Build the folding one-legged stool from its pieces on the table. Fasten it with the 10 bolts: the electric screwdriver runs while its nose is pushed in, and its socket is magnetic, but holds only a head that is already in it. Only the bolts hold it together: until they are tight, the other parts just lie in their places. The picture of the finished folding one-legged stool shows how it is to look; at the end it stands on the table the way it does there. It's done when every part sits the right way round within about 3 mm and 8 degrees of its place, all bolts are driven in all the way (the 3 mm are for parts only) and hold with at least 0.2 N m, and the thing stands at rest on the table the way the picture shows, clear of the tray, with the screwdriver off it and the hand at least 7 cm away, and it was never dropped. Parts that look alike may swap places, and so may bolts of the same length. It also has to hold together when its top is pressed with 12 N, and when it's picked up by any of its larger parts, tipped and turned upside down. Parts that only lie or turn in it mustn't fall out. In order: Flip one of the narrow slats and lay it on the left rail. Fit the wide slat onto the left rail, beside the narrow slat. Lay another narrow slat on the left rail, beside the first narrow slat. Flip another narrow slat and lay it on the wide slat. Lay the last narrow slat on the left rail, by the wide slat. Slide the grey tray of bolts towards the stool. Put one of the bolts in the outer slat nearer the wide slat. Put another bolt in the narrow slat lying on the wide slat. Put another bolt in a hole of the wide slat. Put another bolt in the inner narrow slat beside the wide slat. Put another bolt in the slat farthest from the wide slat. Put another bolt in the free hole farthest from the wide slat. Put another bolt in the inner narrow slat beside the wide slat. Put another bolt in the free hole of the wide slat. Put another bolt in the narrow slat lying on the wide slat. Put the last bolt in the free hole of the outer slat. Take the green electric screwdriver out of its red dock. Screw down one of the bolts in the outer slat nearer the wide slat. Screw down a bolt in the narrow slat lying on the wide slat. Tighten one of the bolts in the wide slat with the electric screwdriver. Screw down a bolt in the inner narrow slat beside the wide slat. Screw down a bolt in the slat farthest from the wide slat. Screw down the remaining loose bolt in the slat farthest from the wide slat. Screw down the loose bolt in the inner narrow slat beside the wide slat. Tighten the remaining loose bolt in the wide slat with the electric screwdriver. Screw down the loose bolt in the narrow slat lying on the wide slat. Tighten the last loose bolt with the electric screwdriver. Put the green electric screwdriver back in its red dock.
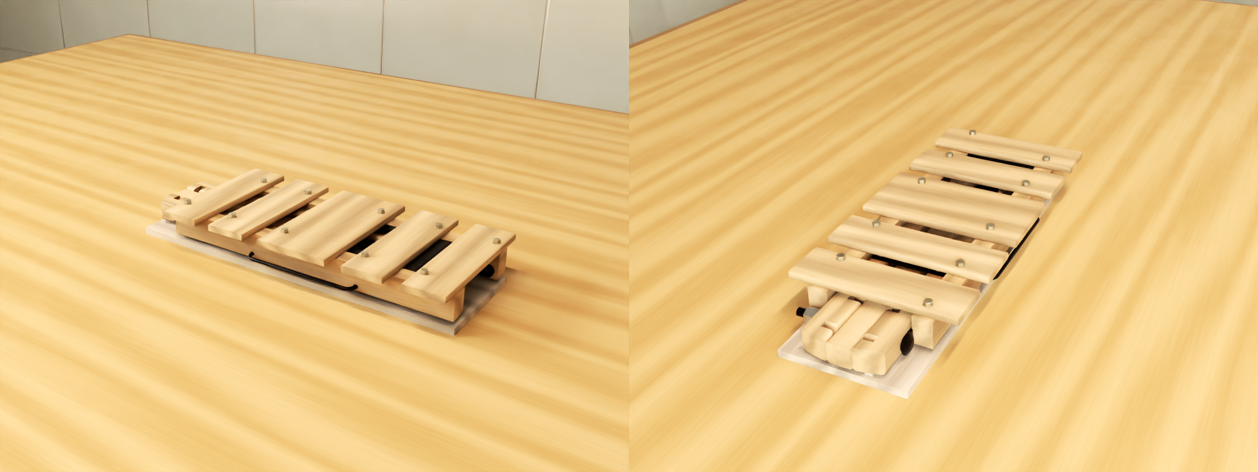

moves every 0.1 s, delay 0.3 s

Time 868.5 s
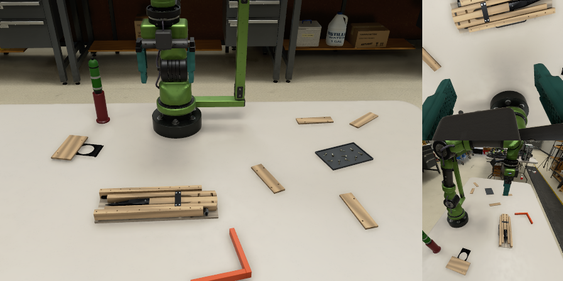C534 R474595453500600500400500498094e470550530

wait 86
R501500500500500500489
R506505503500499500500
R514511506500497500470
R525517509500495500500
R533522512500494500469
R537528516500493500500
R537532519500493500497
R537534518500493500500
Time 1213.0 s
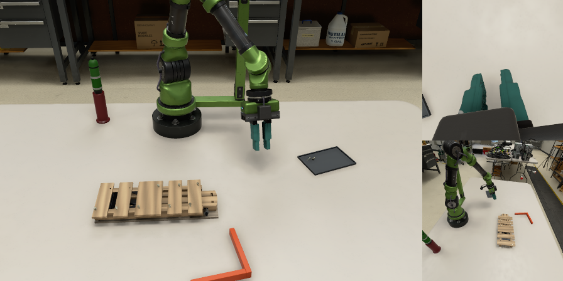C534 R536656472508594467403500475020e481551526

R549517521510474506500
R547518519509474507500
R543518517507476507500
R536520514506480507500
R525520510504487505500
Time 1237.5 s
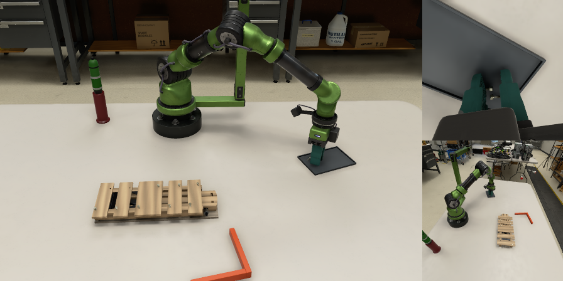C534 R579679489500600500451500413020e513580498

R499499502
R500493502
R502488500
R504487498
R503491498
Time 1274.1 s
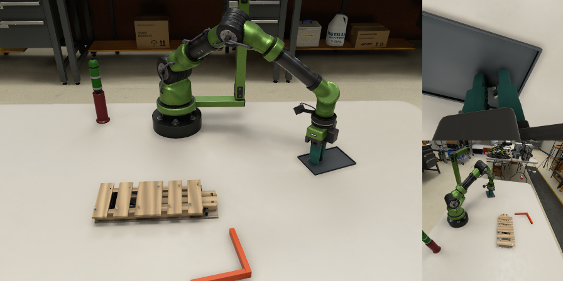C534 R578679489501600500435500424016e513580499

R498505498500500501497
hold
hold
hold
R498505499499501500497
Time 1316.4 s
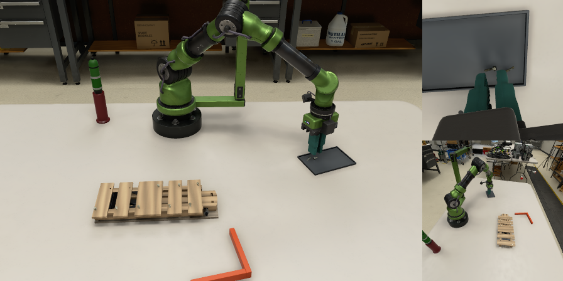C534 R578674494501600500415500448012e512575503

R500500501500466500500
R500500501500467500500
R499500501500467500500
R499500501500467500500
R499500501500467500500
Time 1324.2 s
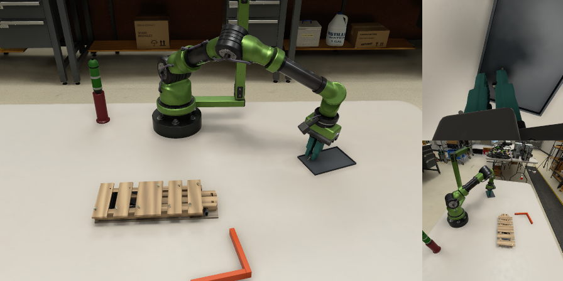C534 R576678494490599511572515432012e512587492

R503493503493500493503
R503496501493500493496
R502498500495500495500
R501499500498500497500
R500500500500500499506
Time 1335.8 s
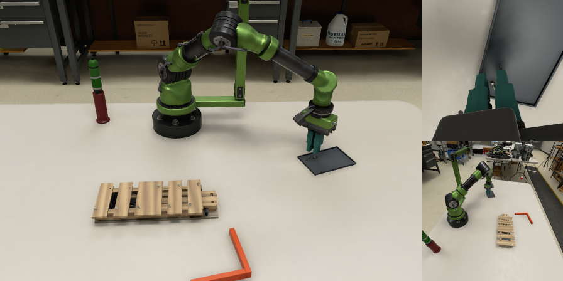C534 R577674495500600500573500432011e508580494

R496508499504495502500
R498507500503497502500
R500506500502499503500
R500506500
R499506500501500501497
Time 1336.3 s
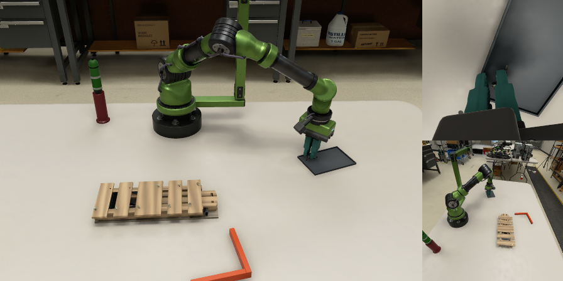C534 R575678495498600506580506440011e508583491

hold
hold
hold
R498506501500500501497
hold
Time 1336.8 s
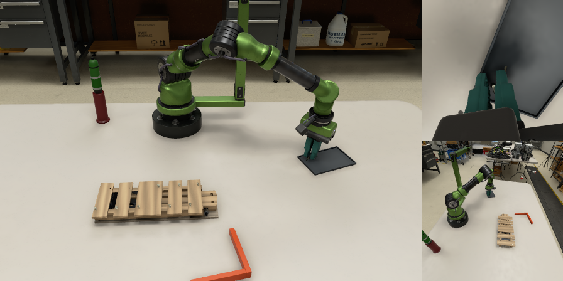C534 R575678495496600508580508441011e508585491

hold
hold
hold
hold
hold
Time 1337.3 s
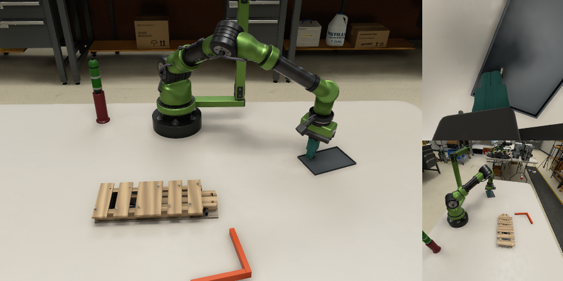C534 R575678494496600507580508441000e509584491

hold
hold
R498506501501500501512
hold
hold
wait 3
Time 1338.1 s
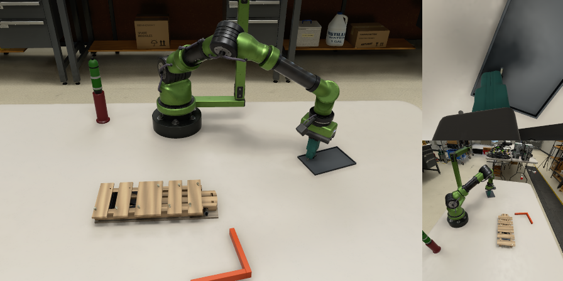C534 R575678494496600508580508441003e509585491

hold
hold
hold
hold
hold
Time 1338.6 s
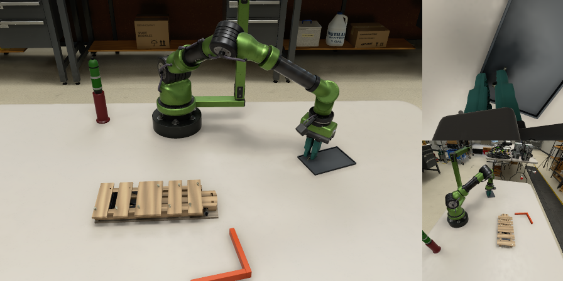C534 R575678495496600508580508441012e509585491

hold
hold
hold
hold
hold
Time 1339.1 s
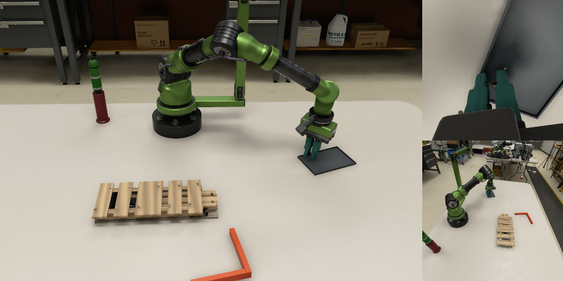C534 R575678495496600508580508441012e509585491

hold
hold
hold
hold
hold
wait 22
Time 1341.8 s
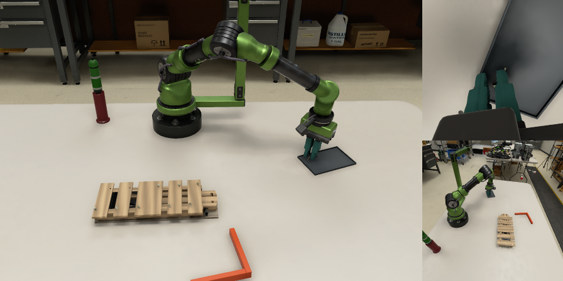C534 R575678495496600508580508441012e509585491

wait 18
R499505501500500501507
R499499501498500499500
R499491500497500497540
R500485500495501497540
R501485501494501498540
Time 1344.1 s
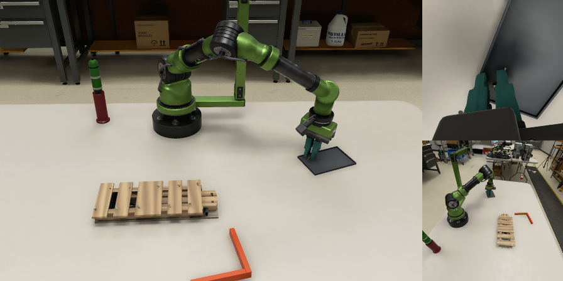C534 R575678495496600508580508441012e509585491

R501490501496500498535
hold
hold
hold
hold
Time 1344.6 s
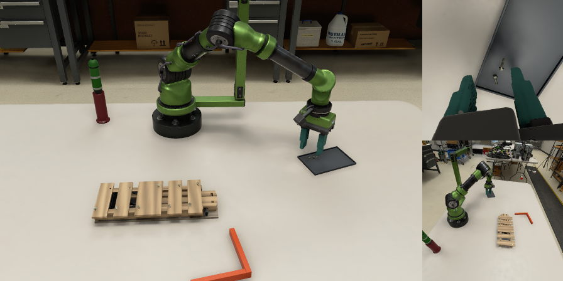C534 R575672495500600500580500440050e506579494

hold
hold
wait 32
R500500500499500500497
R499501498499497500500
R498502494500493500500
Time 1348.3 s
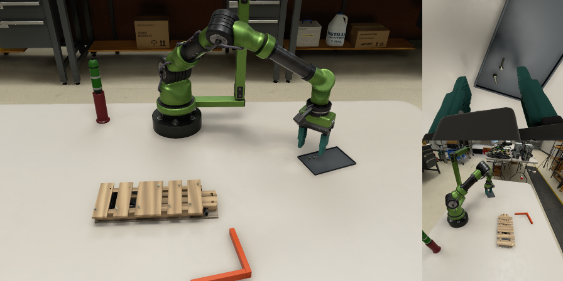C534 R575672495501600500580500440057e506579494

R497503493501492500497
R497503494500493500500
R497503495500494500497
R498502497
R499501499500499500497
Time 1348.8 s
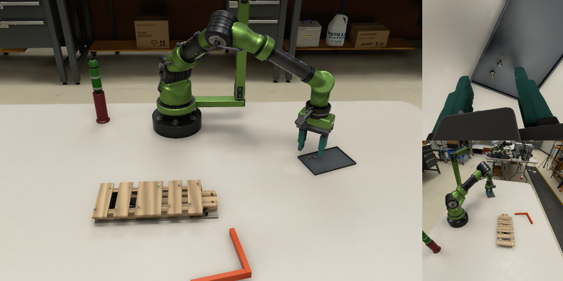C534 R574673493501600500585500447051e505579493

hold
R500500499500500500497
hold
R500500500500500500497
hold
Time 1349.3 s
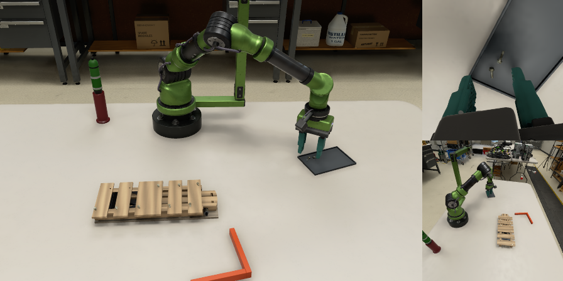C534 R574674492501600500587500451042e505579492

R500500500500500500497
hold
R500500500500500500497
hold
R500500500500500500497
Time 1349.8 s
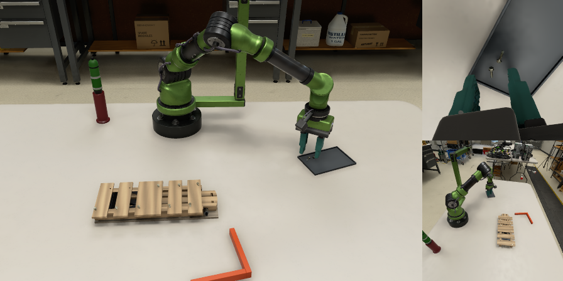C534 R574674491501600500587500451036e505579492

hold
R500500500500500500497
hold
R500500500500500500497
hold
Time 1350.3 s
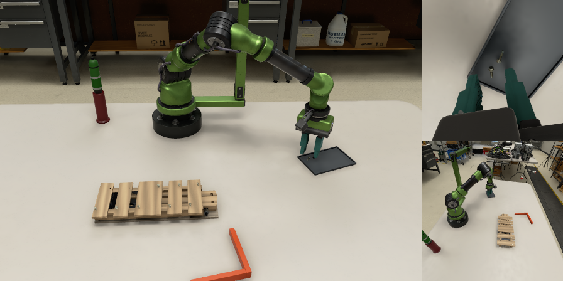C534 R574674491501600500587500451027e505579492

R500500500500500500497
hold
R500500500500500500497
hold
R500500500500500500497
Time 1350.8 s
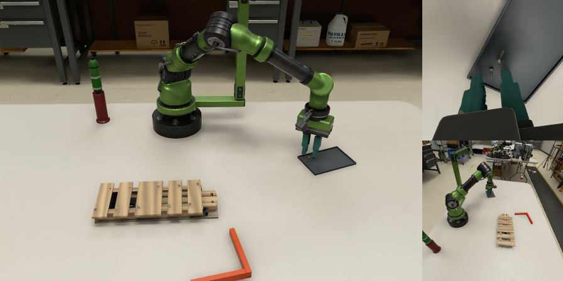C534 R574674491501600500587500451021e505579492

hold
R500500500500500500496
hold
hold
hold
